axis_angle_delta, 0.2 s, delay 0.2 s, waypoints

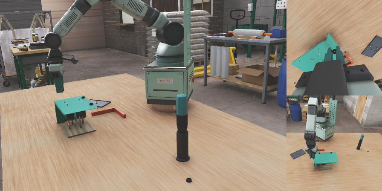R 452 302 165, 0 0 -100, 38 -92 0, 15. Camera -294 1335 479, 30 -91 -29, -95 -30 -5

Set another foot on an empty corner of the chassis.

position: -2.2 5.9 -1.1; rotation: 0.04 -0.06 1.00 4.8; gripper: 1.3
